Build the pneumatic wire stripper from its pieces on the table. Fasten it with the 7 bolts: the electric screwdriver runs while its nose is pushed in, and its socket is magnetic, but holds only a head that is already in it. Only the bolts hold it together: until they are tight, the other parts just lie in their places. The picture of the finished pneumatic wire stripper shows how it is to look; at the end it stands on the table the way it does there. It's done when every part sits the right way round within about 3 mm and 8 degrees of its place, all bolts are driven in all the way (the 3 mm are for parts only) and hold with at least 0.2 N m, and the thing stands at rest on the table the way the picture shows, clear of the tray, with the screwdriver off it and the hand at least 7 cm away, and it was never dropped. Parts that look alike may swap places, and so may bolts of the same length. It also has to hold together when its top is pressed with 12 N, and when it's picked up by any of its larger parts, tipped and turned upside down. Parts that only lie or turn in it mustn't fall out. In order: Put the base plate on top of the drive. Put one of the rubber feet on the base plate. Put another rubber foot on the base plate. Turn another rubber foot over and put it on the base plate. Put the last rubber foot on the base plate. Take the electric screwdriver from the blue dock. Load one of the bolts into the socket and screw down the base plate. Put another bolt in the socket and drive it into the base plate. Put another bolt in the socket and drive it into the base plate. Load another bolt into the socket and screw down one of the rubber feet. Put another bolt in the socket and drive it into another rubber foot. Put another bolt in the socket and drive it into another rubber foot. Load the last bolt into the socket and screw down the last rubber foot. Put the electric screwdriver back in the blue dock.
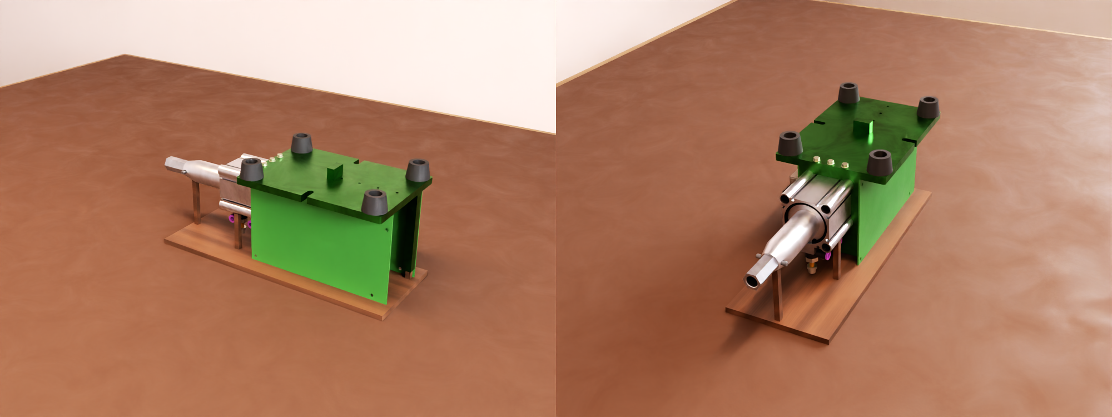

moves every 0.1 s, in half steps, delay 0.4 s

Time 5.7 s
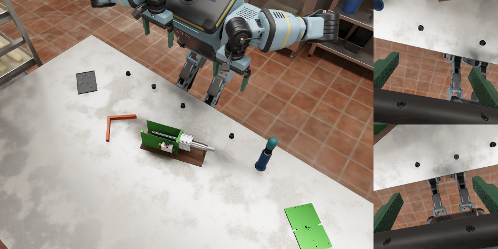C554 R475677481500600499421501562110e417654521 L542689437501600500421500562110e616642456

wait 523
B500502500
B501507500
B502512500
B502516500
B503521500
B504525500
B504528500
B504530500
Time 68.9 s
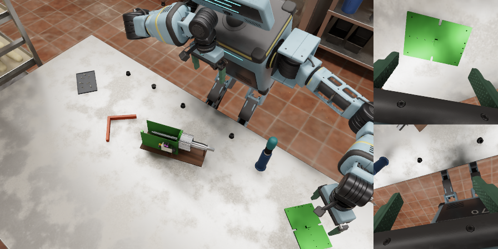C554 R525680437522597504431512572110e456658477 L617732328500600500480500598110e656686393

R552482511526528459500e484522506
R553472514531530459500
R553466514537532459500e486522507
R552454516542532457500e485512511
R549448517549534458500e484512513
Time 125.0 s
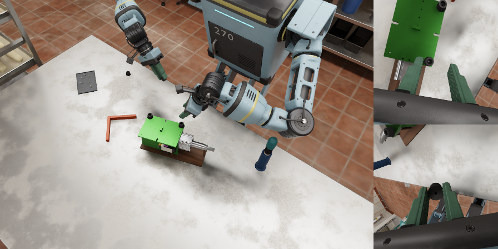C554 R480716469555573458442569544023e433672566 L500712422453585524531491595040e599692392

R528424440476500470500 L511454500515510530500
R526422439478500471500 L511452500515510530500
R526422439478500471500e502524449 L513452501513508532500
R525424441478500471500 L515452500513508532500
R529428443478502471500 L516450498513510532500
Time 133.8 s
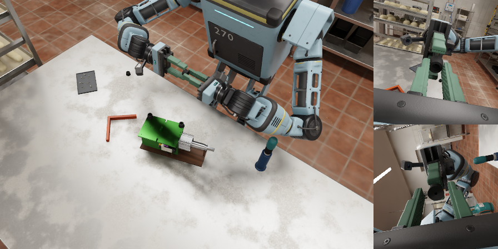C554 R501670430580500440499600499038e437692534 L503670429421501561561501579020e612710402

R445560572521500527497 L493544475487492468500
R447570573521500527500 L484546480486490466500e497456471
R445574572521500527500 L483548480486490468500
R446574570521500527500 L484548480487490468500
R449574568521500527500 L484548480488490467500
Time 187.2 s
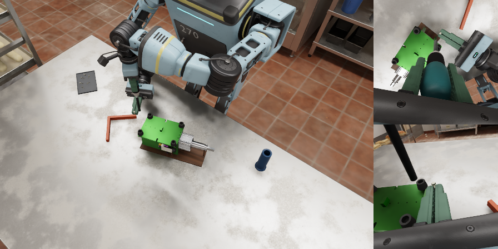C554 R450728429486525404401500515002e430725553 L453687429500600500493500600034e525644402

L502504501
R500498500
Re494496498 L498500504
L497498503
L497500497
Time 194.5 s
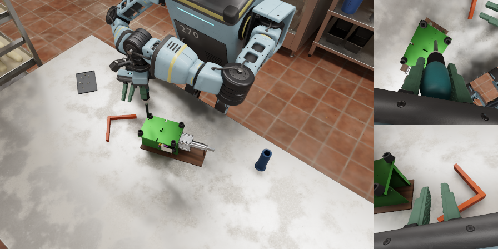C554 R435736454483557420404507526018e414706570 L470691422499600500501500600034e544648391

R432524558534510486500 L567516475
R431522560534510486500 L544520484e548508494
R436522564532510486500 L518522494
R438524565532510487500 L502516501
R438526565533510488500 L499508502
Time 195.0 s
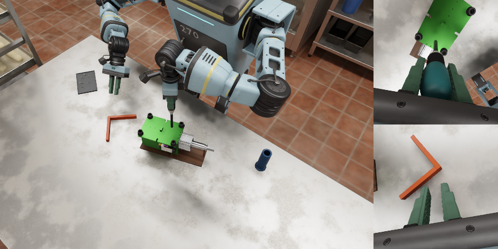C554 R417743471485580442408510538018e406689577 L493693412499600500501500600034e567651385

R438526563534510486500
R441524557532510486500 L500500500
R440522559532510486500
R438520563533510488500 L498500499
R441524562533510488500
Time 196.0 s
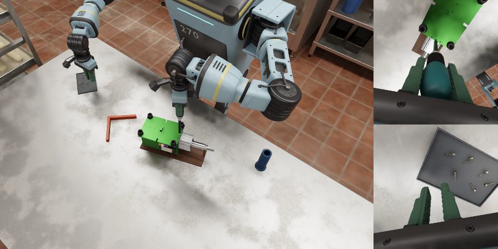C554 R383756505505600502420503559018e403684575 L497698411500600500501500600034e569653385

R501504498
hold
R500500500
hold
hold
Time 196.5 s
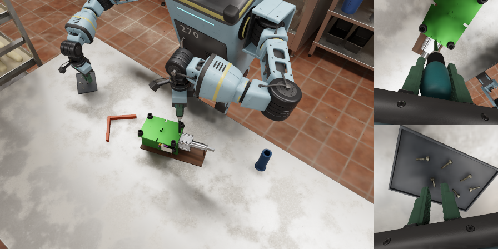C554 R380763509508599510421501562018e403686572 L497698411500600500501500600034e569652385

hold
hold
hold
hold
hold
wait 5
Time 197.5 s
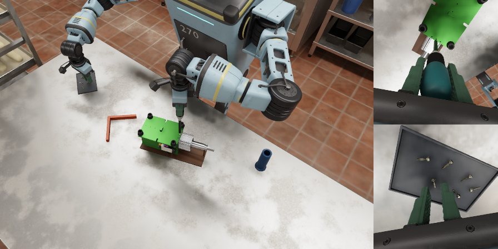C554 R380763509508599510421501562018e403686572 L497698411500600500501500600034e569652385

hold
hold
hold
hold
hold
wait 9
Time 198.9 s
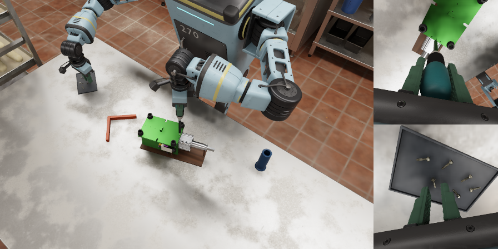C554 R380763509508599510421501562018e403685572 L497698411500600500501500600034e569652385

hold
hold
hold
hold
hold
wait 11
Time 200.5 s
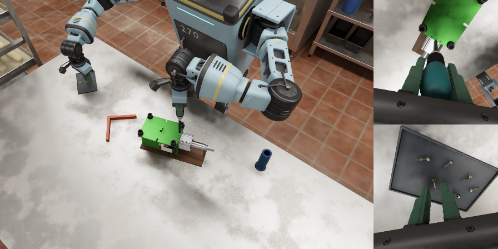C554 R380763509508599510421501562018e403686572 L497698411500600500501500600034e569652385

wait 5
R500500500500500500494
R500504500500502500500 L500500500
R501508498500504500500 L498504499
R501510498 L497504501
R500510500500502500500
R500508500 L499502502
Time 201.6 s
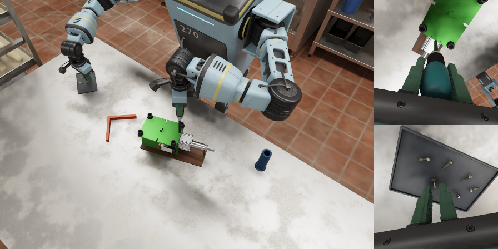C554 R380763509508599509422501562012e403686572 L497698411500600500501500600034e569652385

R501508498 L501506503
R501506498
hold
hold
R501506498500500500488 L498500499
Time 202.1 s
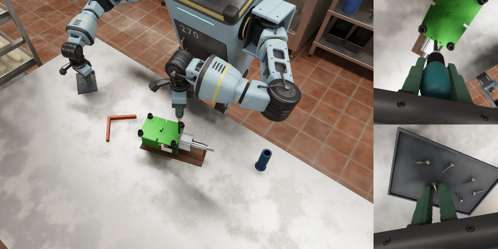C554 R380765508508599509423501564012e403687571 L496700411500600500501500600034e569653385

hold
hold
hold
hold
hold
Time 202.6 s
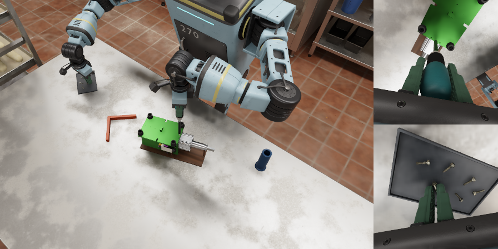C554 R380765508508599510423500564002e403687571 L496700411499600500501500600034e569653385

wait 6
L500498500
hold
hold
hold
hold
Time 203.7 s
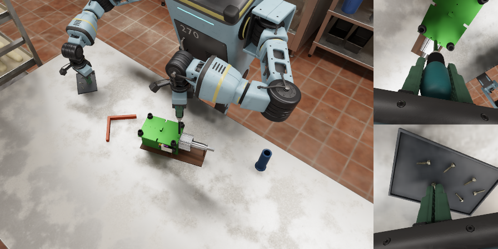C554 R380765508508599509423500564002e403687571 L496700411499600500501500600034e569653385

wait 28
R500498500 L500500500
R501486503 L498504499
R502470501497498501500 L500508500
R507460494490494502500 L499512502
R513460486485494504500 L499512502
R516466478483494504500 L500510500
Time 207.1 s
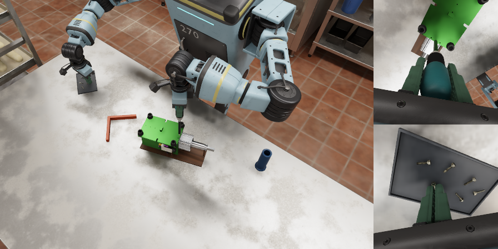C554 R380765508508599510423500564002e403686572 L496700411499600500501500600034e569654385

R519474471483492504500 L500512500
R523480466483492504500 L500512500
R528486466483492504500
R528488464482492506500
R529490462482492506500
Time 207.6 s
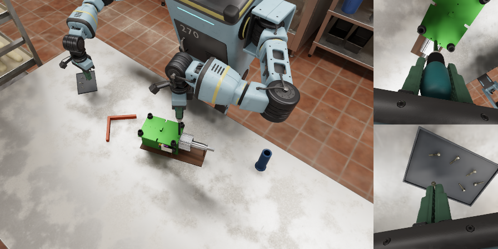C554 R383755505505600499420505559002e403681577 L496702411500600499501501600034e569655385

R530492461483492504500 L501508498
R530492461483492504500
R529492462482492506500
R530490465481492505500
R531488463483492504500 L500508500
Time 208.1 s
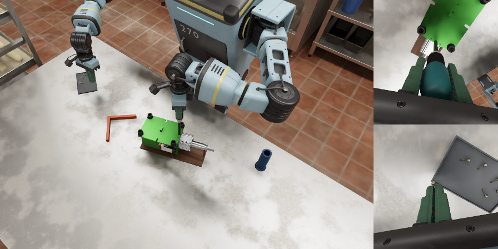C554 R390751495500598483415509551002e403681579 L496703411500600499501501600034e569655385

R531488463483492504500
R531488463482492506500
R531490463482492506500 L500510500
R531490463483492504500 L499510502
R530490465483492504500
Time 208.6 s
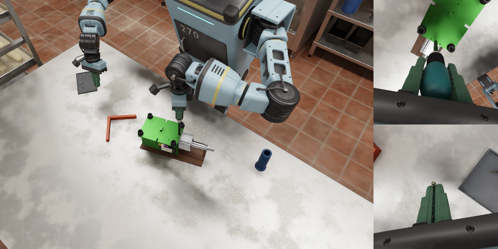C554 R399748484498594466411513543002e404682578 L496703411500600500501500600034e569655385

R528488466482492506500e501508494
R530488465482492506500 L500510500
R531486463482492506500
R533486464483492504500
R532488466483492504500
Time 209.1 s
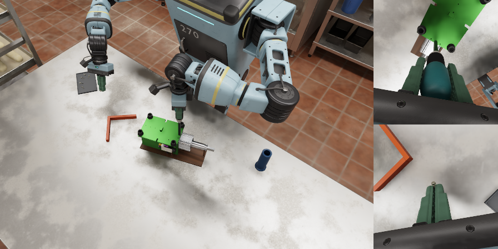C554 R407745475497587451407515533002e405686577 L496703411500600499501501600034e568655385

R531488468482492506500
R534486467482492506500
R535486465483492504500
R533490464483494504500
R532492466482494506500
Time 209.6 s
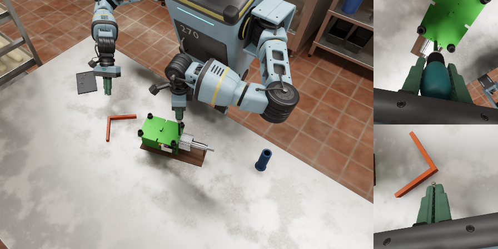C554 R416742465497578437404515523002e406691575 L496703411500600499501501600034e568655385

R529490467482492506500
R529490467483492504500 L501508498
R532494466483492504500
R533492464482492506500
R530490465482492506500
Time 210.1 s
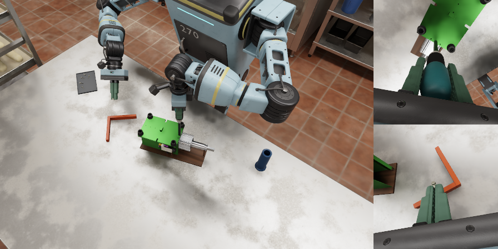C554 R425739455498566425402513514002e409699571 L496703411500600500501500600034e568655385

R529490467482492506500e512520483 L500510500
R529488469483492504500
R531486468483492504500
R531490468484492506500
R532490466482492506500
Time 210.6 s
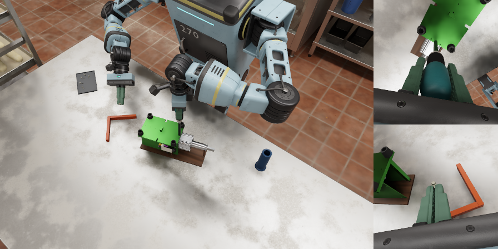C554 R434736446502553415401510504002e413707566 L496703411500600500501500600034e569655385

R532488466483492504500
R532486466483492504500
R532486466483492504500
R530486470485494504500
R523484477488496503500
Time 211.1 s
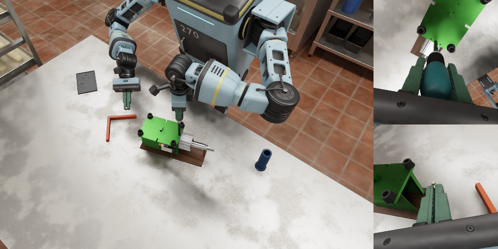C554 R443733437507539408400505495002e418714561 L496704411500600500501500600034e569655385

R513486484492496503500
L500510500
R501498498
hold
hold
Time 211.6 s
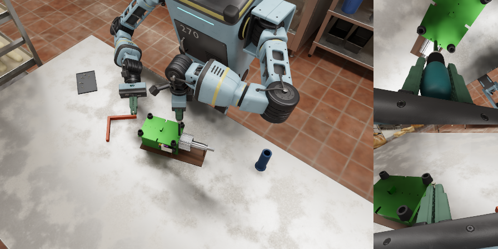C554 R450728429511527404401500489002e423719555 L496704411500600500501500600034e569655385

hold
hold
hold
hold
hold
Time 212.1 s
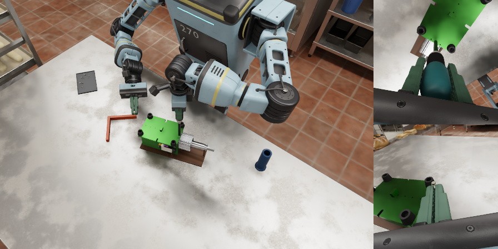C554 R451728428511526404401500488002e423719555 L496704411500600500500500600034e569656385

hold
hold
hold
hold
hold
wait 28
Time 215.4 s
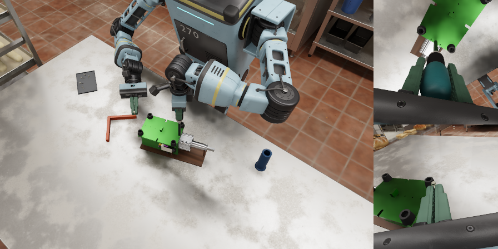C554 R451728428511526404401500488002e423719555 L496704411500600500501500600034e569656385

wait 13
L500506500
L498494499
L496478500
L484454506500496500500
L467432516499490502500
L443442526500484500500e439462511
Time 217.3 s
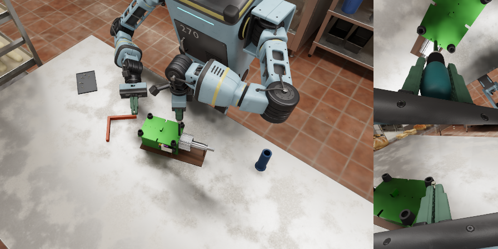C554 R451728428511526404401500488002e423719555 L496703411500600500501500600034e569655385

L424460530500480500500
L413470535500478500500
L410472538500478500500
L412472534499478502500
L423478528499480502500e429478535
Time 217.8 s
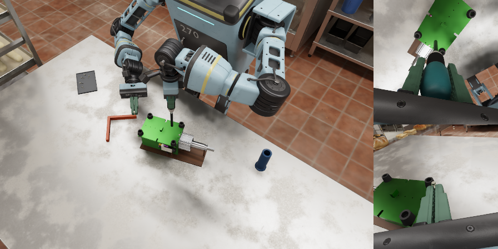C554 R451728428511526404401500488002e423719555 L484690416500600500490500599034e555647387

L452498516499488502500
L478514506
L494512499
hold
hold
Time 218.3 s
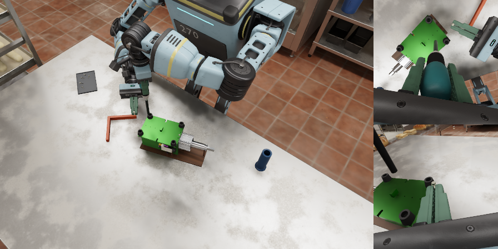C554 R451728428511526404401500488002e423720555 L463685424500600499472501596034e534643396

hold
hold
hold
hold
hold
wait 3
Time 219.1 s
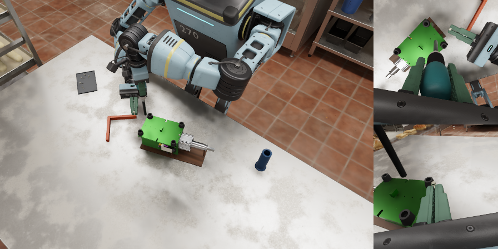C554 R451728428511526404401500488002e422719555 L462687424499600499472500596034e534644396

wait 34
L492498503500504500500
L479496508500510500500
L463496515500514500500
L454496517500516500500
L456498516500514500500
L467502512500510500500
R500500500 L480506507500506500500
L493506501
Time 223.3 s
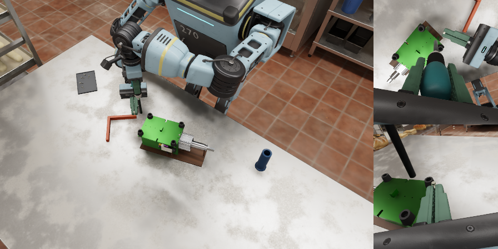C554 R451728428511526404401500488002e422719555 L455686427500600500482500598034e527644401

hold
L503502499
L502502501
L497502501
hold
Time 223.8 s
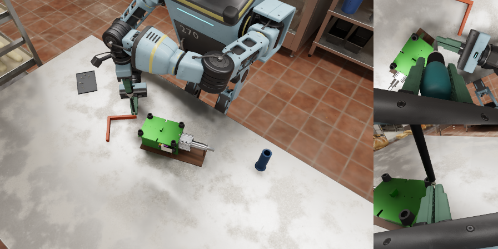C554 R451728428511526404401500488002e422719555 L450688428500600500487500599034e523645404

L501500498
hold
L504500502
hold
L497500501
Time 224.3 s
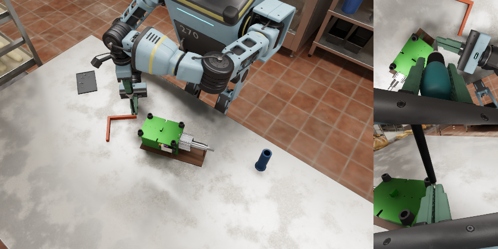C554 R451728428511526404401500488002e422719555 L450688428500600500487500599034e523645404

hold
L498500499500502500500
L500500500
hold
hold
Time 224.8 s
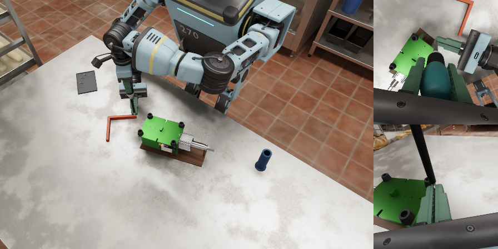C554 R451728428511526404401500488002e422719555 L450689428500600500487500599034e523645404

R500498500498500499500
hold
hold
hold
hold
hold
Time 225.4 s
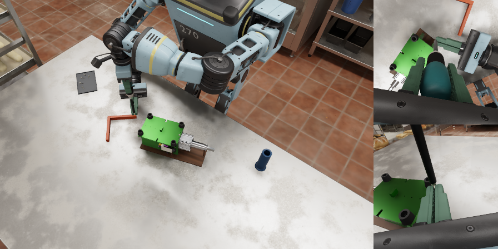C554 R451728428511526404401500488002e423720555 L450689428500600500487500599034e523645404

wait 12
L500498500
L500494500
L499494502
hold
L502498501
L504498500
L502500501
L497500501
L496500498
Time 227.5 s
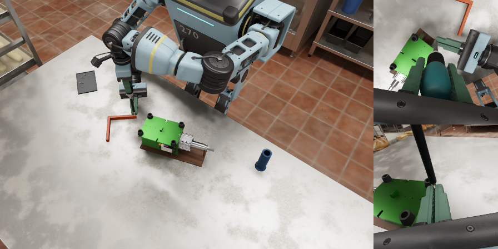C554 R451728428511525404401500488002e423720555 L450688428500600500487500599034e523645404

L500500496
L503500499e505494498
L504500502
L503500503
L499502502
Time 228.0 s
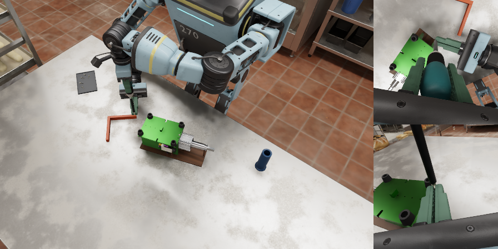C554 R451728428511526404401500488002e423720555 L450688428500600500487500599034e523645404

L497500501
hold
hold
hold
hold
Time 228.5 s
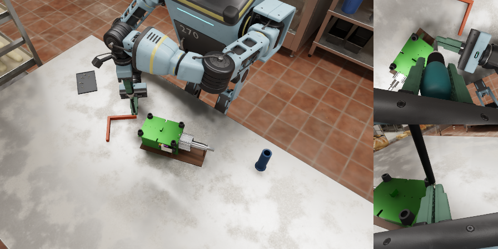C554 R451728428511526404401500488002e423719555 L450689428500600500487500599034e523645404

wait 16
L500498500
L500494500
hold
L502496501
hold
L502498501
hold
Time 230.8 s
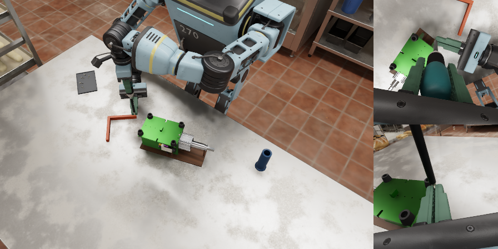C554 R451728428511525404401500488002e423719555 L450688428500600500487500599034e523644404

L497500501
hold
L499500497
L502500496
L504500500
L503500503
